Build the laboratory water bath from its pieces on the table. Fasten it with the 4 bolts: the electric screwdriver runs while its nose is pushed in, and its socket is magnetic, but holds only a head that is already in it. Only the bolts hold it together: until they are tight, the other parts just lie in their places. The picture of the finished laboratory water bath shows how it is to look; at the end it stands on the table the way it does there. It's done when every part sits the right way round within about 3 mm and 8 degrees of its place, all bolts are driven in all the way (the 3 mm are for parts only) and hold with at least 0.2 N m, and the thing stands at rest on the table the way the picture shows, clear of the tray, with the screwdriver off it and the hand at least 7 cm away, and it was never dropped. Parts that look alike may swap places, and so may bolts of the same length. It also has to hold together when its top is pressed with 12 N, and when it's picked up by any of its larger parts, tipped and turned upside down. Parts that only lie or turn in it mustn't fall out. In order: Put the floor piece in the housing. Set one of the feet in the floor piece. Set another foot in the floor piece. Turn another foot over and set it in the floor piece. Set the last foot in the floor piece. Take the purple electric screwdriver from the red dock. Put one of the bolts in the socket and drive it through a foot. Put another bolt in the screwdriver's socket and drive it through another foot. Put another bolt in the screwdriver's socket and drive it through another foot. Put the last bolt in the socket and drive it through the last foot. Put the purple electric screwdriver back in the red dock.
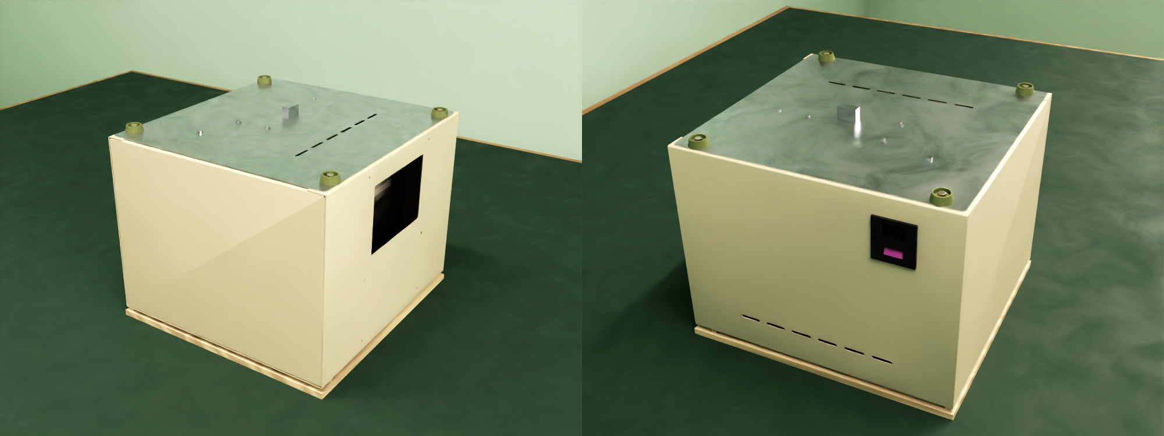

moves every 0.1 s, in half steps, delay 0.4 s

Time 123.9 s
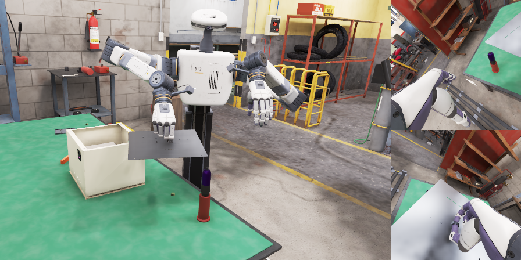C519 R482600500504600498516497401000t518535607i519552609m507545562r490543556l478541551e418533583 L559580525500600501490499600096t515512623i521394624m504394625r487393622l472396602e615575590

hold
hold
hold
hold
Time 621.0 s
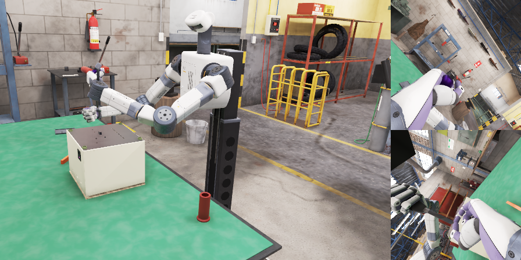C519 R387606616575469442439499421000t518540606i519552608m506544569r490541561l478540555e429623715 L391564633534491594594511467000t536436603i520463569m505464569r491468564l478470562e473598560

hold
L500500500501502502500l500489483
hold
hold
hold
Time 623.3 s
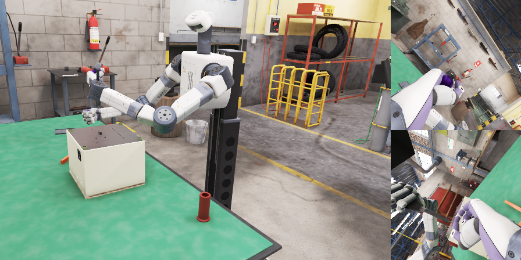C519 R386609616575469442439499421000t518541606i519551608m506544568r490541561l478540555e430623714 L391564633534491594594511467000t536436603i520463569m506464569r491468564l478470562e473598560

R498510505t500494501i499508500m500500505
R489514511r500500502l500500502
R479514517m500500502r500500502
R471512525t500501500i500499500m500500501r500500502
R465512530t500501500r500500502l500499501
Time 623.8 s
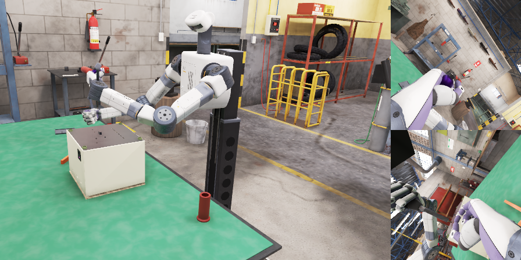C519 R386610617575469442439499421000t518537606i519557608m506543573r490541563l478540557e430623714 L391564633534491594594511467000t536436603i520463569m506464569r491468564l478470562e473598560

R465510530
R471508523 Ll499489485
R482504514l501500501
hold
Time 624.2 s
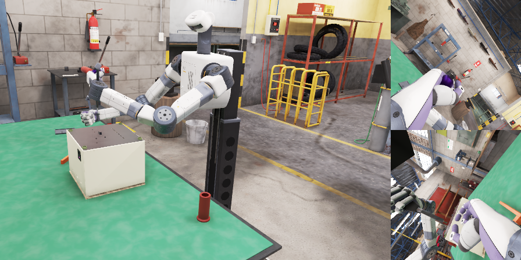C519 R382612620575469442439499421001t518535606i518559608m506543574r490541565l478540558e429623714 L391564633534491594594511467000t536436603i520463569m506464569r491468564l478470562e473598560

R499498503 Lr500489488
hold
hold
hold
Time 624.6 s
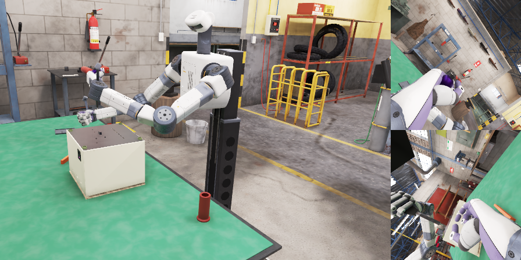C519 R377614625575469442439499421000t518536606i518558608m506543574r490541566l479539559e426620712 L391564633534491594594511467000t536436603i520463569m506464569r491468564l478470562e473598560

Ll500489484
Lr499489487
hold
Lm499490489
hold
Lr498489488
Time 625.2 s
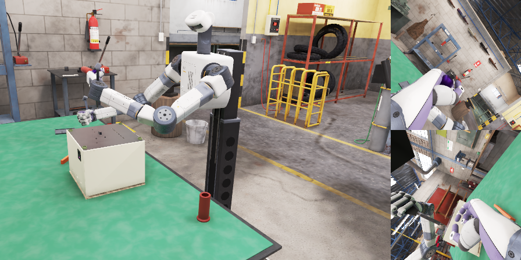C519 R377614625575469442439499421000t518536606i518558608m506543574r490541566l479539559e426620713 L391564633534491594594511467000t536436603i520463569m506464569r491468565l479470562e473598560

hold
Ll499490485
hold
hold
hold
Lm500490488r499489487
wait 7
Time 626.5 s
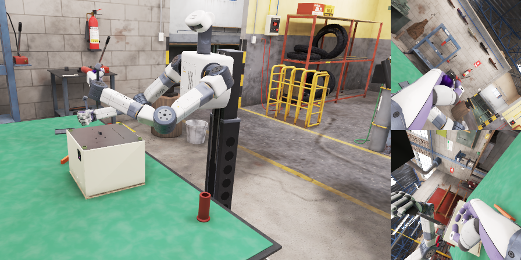C519 R377614625575469442439499421000t518536606i518558608m506543574r490541566l479539559e426620713 L391564633534491594594511467000t536436603i520463569m505464569r491468565l478470562e473598560

hold
Lm501490488l499490484
hold
hold
hold
Ll500489484
Lm500490489
hold
hold
hold
Lm499490489
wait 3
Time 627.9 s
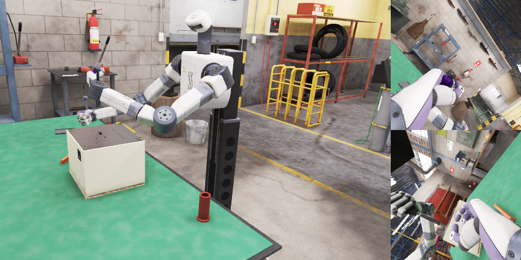C519 R377614625575469442439499421000t518536606i518558608m506543574r490541566l479539559e426620713 L391564633534491594594511467000t536436603i520463569m506464569r491468564l479470562e473598560

hold
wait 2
Ll499490484
Li501492489
hold
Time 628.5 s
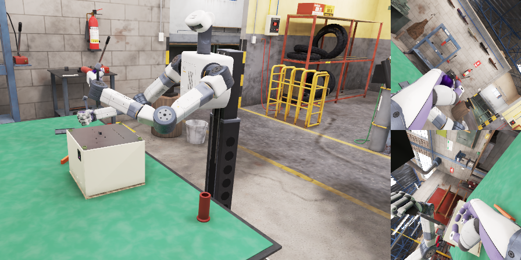C519 R377614625575469442439499421000t518536606i518558608m506543574r490541566l479539559e426620713 L391564633534491594594511467000t536436603i520463569m505464569r491468564l478470562e473598560

hold
hold
hold
hold
Lm500490488
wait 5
Li501492490
hold
hold
hold
Lm501490488
Ll500489484
hold
hold
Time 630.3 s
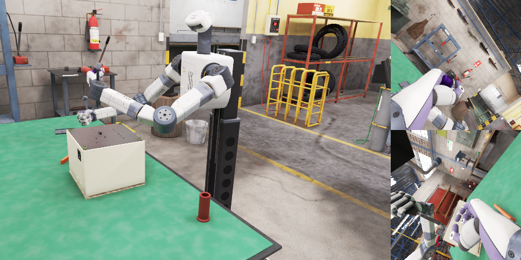C519 R377614625575469442439499421000t518536606i518558608m506543574r490541566l479539559e426620713 L391564633534491594594511467000t535436603i520463569m506464569r491468564l479470562e473598560

hold
hold
Lm500490489
hold
Lm499490489
Lr500489487
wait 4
Lr499489487
hold
Ll499490484
hold
hold
Lr498489488
hold
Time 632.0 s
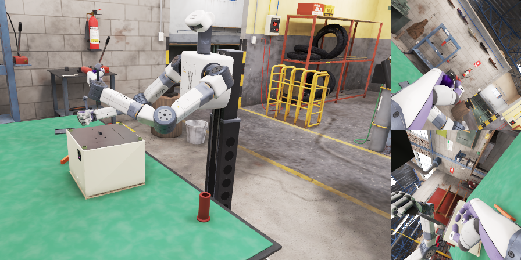C519 R377614625575469442439499421000t518536606i518558608m506543574r490541566l479539559e426620713 L391564633534491594594511467000t535436603i520463569m505464569r491468564l478470562e473598560

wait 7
Lm500490488
Lr499489487
hold
Li502492490
hold
hold
hold
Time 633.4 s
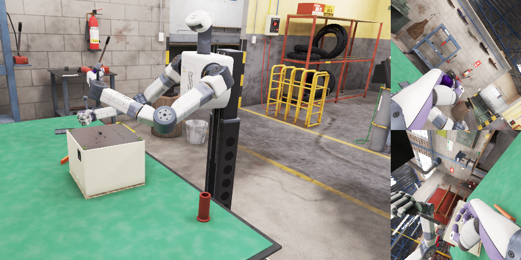C519 R377614625575469442439499421000t518536606i518558608m506543574r490541566l479539559e426620713 L391564633534491594594511467000t535436603i520463569m505464569r491468564l478470562e473598560

Li501492490
hold
hold
Ll500489484
hold
hold
Lm501490488
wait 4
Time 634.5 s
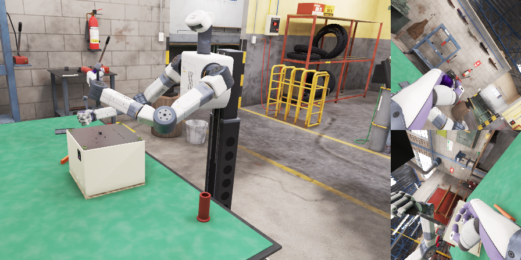C519 R377614625575469442439499421000t518536606i518558608m506543574r490541566l479539559e426620713 L391564633534491594594511467000t536437603i520463569m506464569r491468564l479470562e473598560

Lm500490489
hold
Lm499490489
hold
Lr499489488
hold
Ll499490484
hold
Li501492490
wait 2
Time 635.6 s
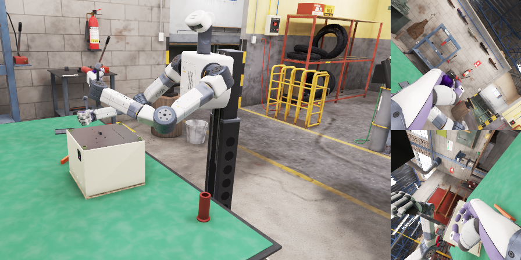C519 R377614625575469442439499421000t518536606i518558608m506543574r490541566l479539559e426620713 L391564633534491594594511467000t536436603i520463569m505464569r491468565l478470562e473598560

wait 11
Lr499489487
Lm500490488
hold
hold
hold
hold
hold
Ll500489484
hold
hold
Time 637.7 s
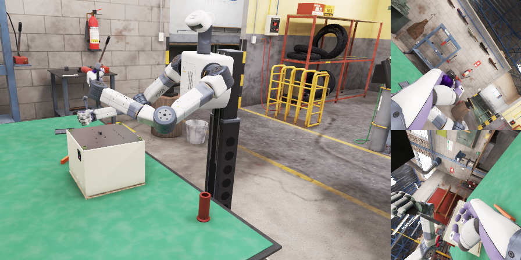C519 R377614625575469442439499421000t518536606i518558608m506543574r490541566l479539559e426620713 L391564633534491594594511467000t536436603i520463569m505464569r491468564l478470562e473598560

hold
hold
hold
hold
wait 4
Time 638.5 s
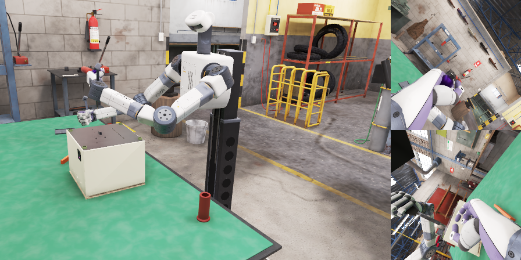C519 R377614625575469442439499421000t518536606i518558608m506543574r490541566l479539559e426620713 L391564633534491594594511467000t536436603i520463569m505464569r491468564l479470562e473598560

hold
hold
hold
Ll499490484
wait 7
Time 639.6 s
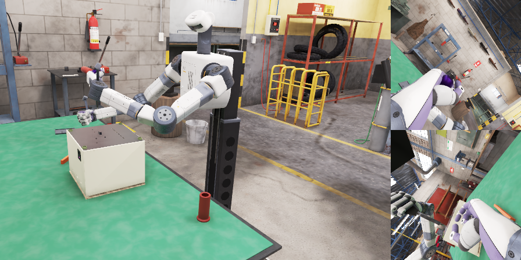C519 R377614625575469442439499421000t518536606i518558608m506543574r490541566l479539559e426620713 L391564633534491594594511467000t536436603i520463569m505464569r491468564l478470562e473598560

hold
hold
hold
hold
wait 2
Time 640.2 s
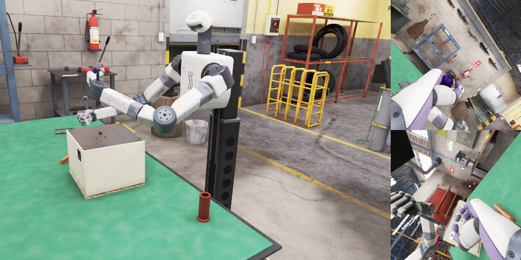C519 R377614625575469442439499421000t518536606i518558608m506543574r490541566l479539559e426620713 L391564633534491594594511467000t536436603i520463569m505464569r491468564l478470562e473598560

hold
Lm501490489
hold
hold
Lr499489488
Lm500490489
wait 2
Ll500489484
Lm499490489
hold
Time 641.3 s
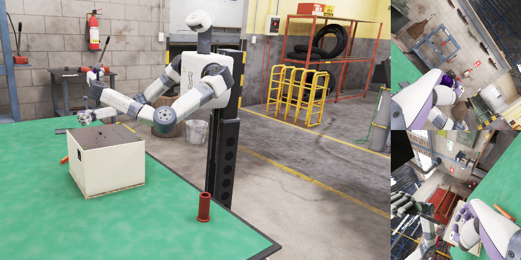C519 R377614625575469442439499421000t518536606i518558608m506543574r490541566l479539559e426620713 L391564633534491594594511467000t536436603i520463569m506464569r491468565l478470562e473598560

hold
hold
hold
hold
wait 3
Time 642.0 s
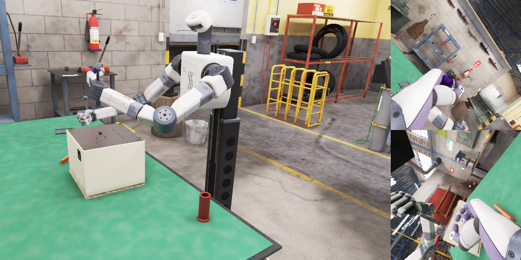C519 R377614625575469442439499421000t518536606i518558608m506543574r490541566l479539559e426620713 L391564633534491594594511467000t536436603i520463569m505464569r491468565l479470562e473598560

hold
Ll499490484
hold
hold
hold
hold
Lr498489487
Lm500491488
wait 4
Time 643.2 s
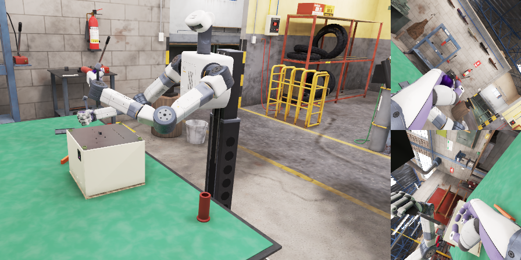C519 R377614625575469442439499421000t518536606i518558608m506543574r490541566l479539559e426620713 L391564633534491594594511467000t536436603i520463569m505464569r490468564l478470562e473598560

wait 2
Lr499489488
hold
L506498493e508496488
L520494481500496500500
L536490461500490500500
L555490440500486500500
L569490426500484500500m501490489e587512427
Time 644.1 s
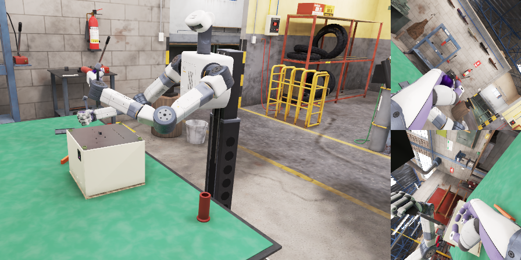C519 R377614625575469442439499421000t518536606i518558608m506543574r490541566l479539559e426620713 L391564633534491594594511467000t536436603i520463569m505464569r491468564l478470562e473598560

L581486419500482500500
L585482417501482502500
L583482418501482502500m500490489r499489487
L573492425500484500500l500489484e603498451
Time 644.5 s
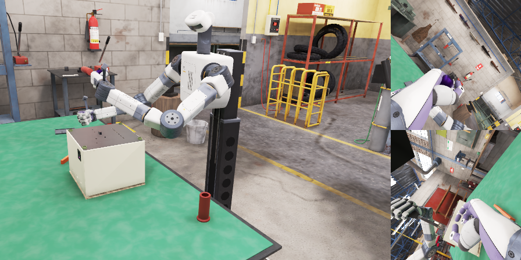C519 R377614625575469442439499421000t518536606i518558608m506543574r490541566l479539559e426620713 L401562622526490596596511475000t536436603i520463569m506464569r491468564l478470562e485601549

L560512436500486500500
L546530453500488500500
L525540472501492502500
L510534487501496502500r499489488
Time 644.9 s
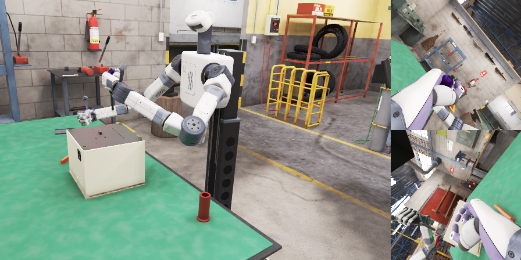C519 R377614625575469442439499421000t518536606i518558608m506543574r490541566l479539559e426620713 L416559606513490599599511488000t536436603i520463569m506464569r491468564l478470562e507601536

L501520497
Lm499490489
hold
hold
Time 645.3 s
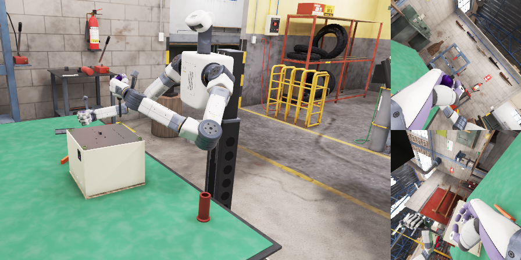C519 R377614625575469442439499421000t518536606i518558608m506543574r490541566l479539559e426620713 L422566599507489599599512495000t536436603i520463569m506464569r491468564l479470562e518604535

hold
hold
Ll499490484
hold
hold
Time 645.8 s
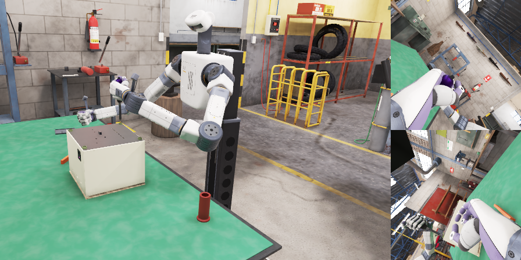C519 R377614625575469442439499421000t518536606i518558608m506543574r490541566l479539559e426620712 L422567599507489599599512495000t536436603i520463569m505464569r491468564l479470562e519605535

Lm500490489
hold
hold
hold
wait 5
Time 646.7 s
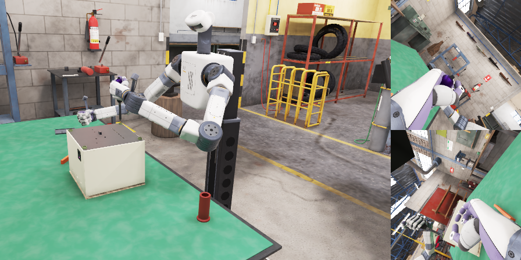C519 R377614625575469442439499421000t518536606i518558608m506543574r490541566l479539559e426620712 L422567599507489599599512494000t536436603i520463569m505464569r491468564l478470562e519605535

hold
hold
hold
hold
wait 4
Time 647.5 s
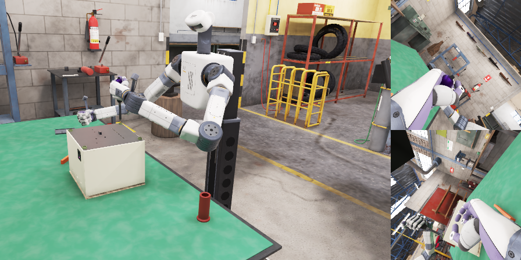C519 R377614625575469442439499421000t518536606i518558608m506543574r490541566l479539559e426620712 L422567599507489599599512494000t536436603i520463569m505464569r491468564l478470562e519605535

hold
hold
hold
hold
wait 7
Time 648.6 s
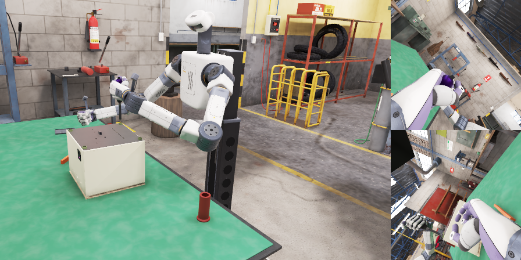C519 R377614625575469442439499421000t518536606i518558608m506543574r490541566l479539559e426620712 L422567599507489599599512494000t536436603i520463569m505464569r491468564l478470562e519605535

hold
Lm501490489
Ll500489485
hold
Lm500490489
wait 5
Lm499490489
hold
hold
hold
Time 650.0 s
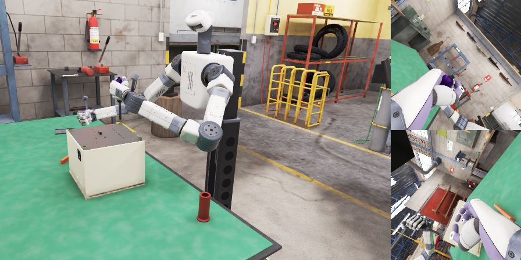C519 R377614625575469442439499421000t518536606i518558608m506543574r490541566l479539559e426620712 L422567599507489599599512494000t536436603i520463569m506464569r491468564l479470562e519605535

hold
hold
Lr498489488l499490485
Lm500490489
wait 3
L500500500
L502502499r499489488
L502506499
L502506499
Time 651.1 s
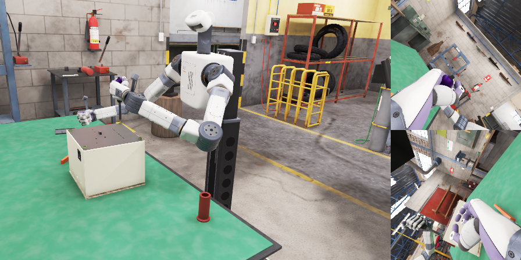C519 R377614625575469442439499421000t518536606i518558608m506543574r490541566l479539559e426620712 L422567599507489599599512494000t535436603i520463569m505464569r490468564l478470562e519605535

L500506500
L500504500
R500500500 L500504500
hold
hold
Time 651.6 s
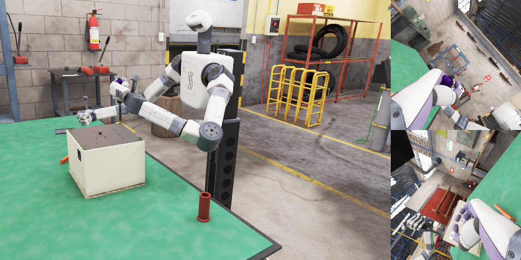C519 R377614625575469442439499421000t518536606i518558608m506543574r490541566l479539559e426620712 L422568599507489599599512495000t535436603i520463569m505464569r491468564l478470562e519606536

hold
hold
hold
hold
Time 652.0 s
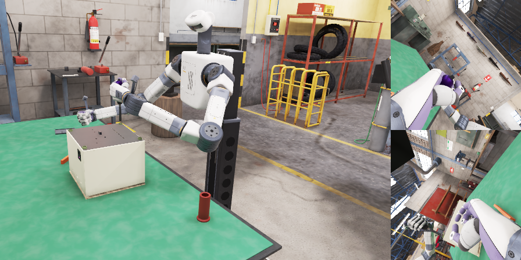C519 R377614625575469442439499421000t518536606i518558608m506543574r490541566l479539559e426620712 L422569599507489599599512494000t536436603i520463569m505464569r491468564l478470562e519606536

Lr499489488
hold
hold
hold
hold
hold
hold
hold
Ll500489484
hold
hold
hold
hold
hold
Lm501490489
hold
hold
Lm500490489
hold
Ll499490485
hold
hold
hold
Lm499490489
hold
L501500502
L502500504
hold
hold
hold
hold
Lm500490489
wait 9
Lr500489489
hold
Ll500489484
Lr499489488
hold
hold
hold
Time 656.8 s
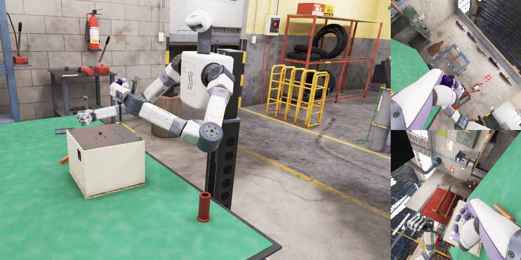C519 R377614625575469442439499421000t518536606i518558608m506543574r490541566l479539559e426620712 L422569599507489599599512494000t535436603i520463569m505464569r491468565l478470562e519606536

hold
hold
hold
Lr498489488
hold
hold
Ll499490485
hold
L500500500
L498502501
L497504499m501490489
Le502494495
L500502500r499489487
Lm500490489
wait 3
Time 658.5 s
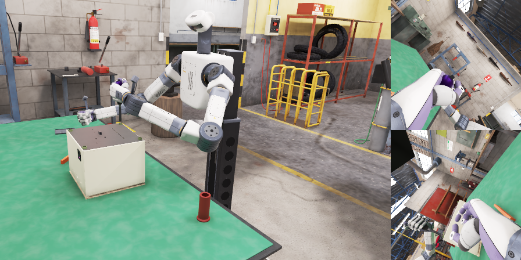C519 R377614625575469442439499421000t518536606i518558608m506543574r490541566l479539559e426620712 L422569600507489599599512494000t535436603i520463569m506464569r491468565l478470562e519606535

hold
Lm499490489
hold
hold
hold
hold
hold
hold
hold
hold
Lm500490489l500490484
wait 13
L499500498
L499496498
L499492498
L501490497500498500500l499490485
L504492498
L504498500
L503502501
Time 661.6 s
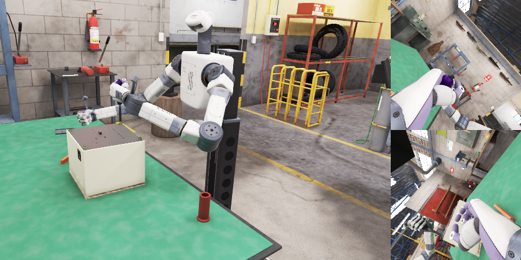C519 R377614625575469442439499421000t518536606i518558608m506543574r490541566l479539559e426620712 L422569599507489599599512494000t535436603i520463569m505464569r491468564l479470562e519605535

L500504500
L500504500
hold
hold
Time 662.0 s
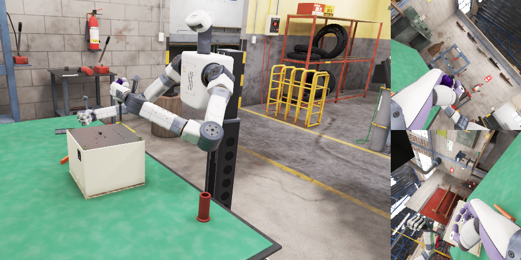C519 R377614625575469442439499421000t518536606i518558608m506543574r490541566l479539559e426620712 L423568599506489599599512495000t535436603i520463569m505464569r491468564l478470562e520605535

hold
hold
hold
hold
hold
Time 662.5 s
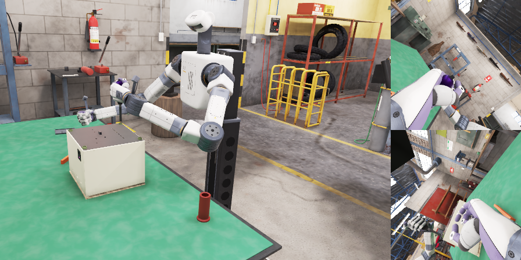C519 R377614625575469442439499421000t518536606i518558608m506543574r490541566l479539559e426620712 L423569599506489599599512495000t535436603i520463569m505464569r491468564l478470562e520606535

hold
Ll500489484
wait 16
Ll499490485
hold
hold
hold
L499498503
L499500503
hold
L500502500
L500502500
L500504500
hold
hold
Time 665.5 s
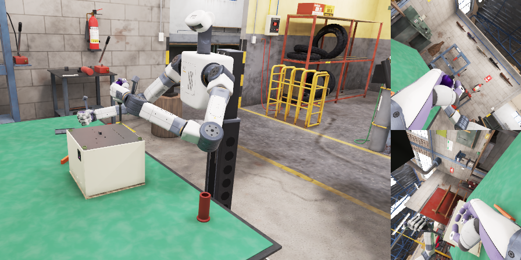C519 R377614625575469442439499421000t518536606i518558608m506543574r490541566l479539559e426620712 L422569599506489599599512495000t535436603i520463569m505464569r491468564l478470562e520606535

hold
hold
hold
hold
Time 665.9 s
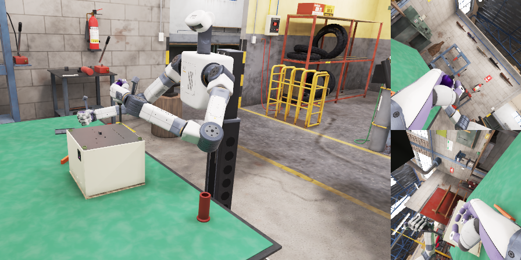C519 R377614625575469442439499421000t518536606i518558608m506543574r490541566l479539559e426620712 L422570599506489599599512495000t535436603i520463569m505464569r491468564l478470562e520606535

hold
hold
hold
hold
hold
hold
hold
Ll500489484
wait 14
Ll499490485
hold
hold
hold
hold
hold
hold
L502500499
hold
L502500499
hold
L502502499
L500504500
L500504500
L500504500
hold
hold
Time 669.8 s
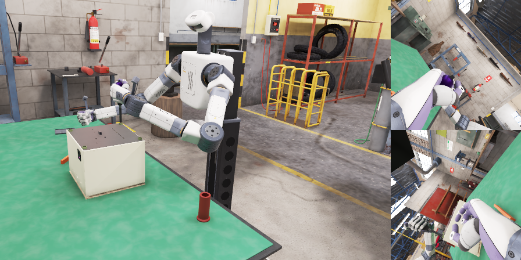C519 R377614625575469442439499421000t518536606i518558608m506543574r490541566l479539559e426620712 L423570599506489599599512495000t535436603i520463569m505464569r491468564l478470562e520606536

hold
hold
L500500500
hold
hold
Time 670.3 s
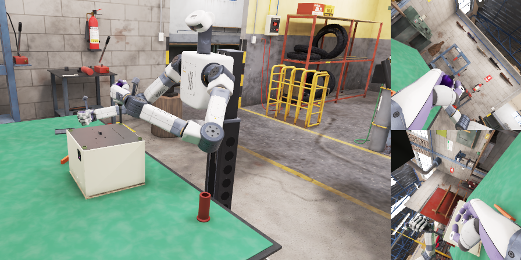C519 R377614625575469442439499421000t518536606i518558608m506543574r490541566l479539559e426620712 L423571599506489599599512495000t535436603i520463569m505464569r491468564l479470562e520606536

hold
hold
Ll500489484
hold
hold
hold
hold
hold
hold
hold
hold
hold
hold
Lr499489488l499490484
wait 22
Ll500489485
hold
hold
hold
hold
hold
hold
hold
hold
hold
Ll499490484
hold
hold
hold
hold
hold
hold
hold
hold
hold
hold
hold
hold
hold
Lr498489487
hold
hold
hold
hold
hold
Lm501490489
Lr499489488
hold
Ll500489485
Lm500490489
hold
hold
Lm499490489
hold
hold
hold
hold
Ll499490485
hold
hold
hold
hold
Lr499489488
hold
hold
hold
hold
hold
L500502500m500490489
L500504500
L500508500
L500510500l499490484
L500510500
L499510498
hold
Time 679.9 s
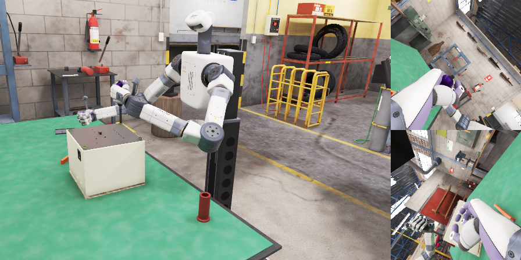C519 R377614625575469442439499421000t518536606i518558608m506543574r490541566l479539559e426620712 L423571599506489599599512495000t535436603i520463569m505464569r491468564l478470562e520607536

Ll500489484
hold
hold
hold
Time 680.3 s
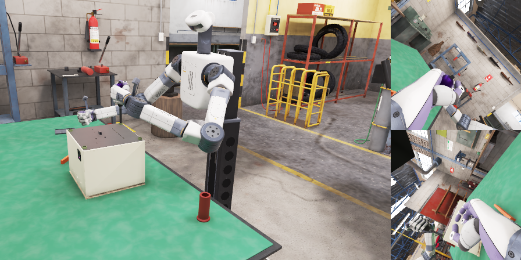C519 R377614625575469442439499421000t518536606i518558608m506543574r490541566l479539559e426620712 L423572600506490599599512495000t535436603i520463569m505464569r491468564l478470562e521607536

L497508497
hold
L497510499
hold
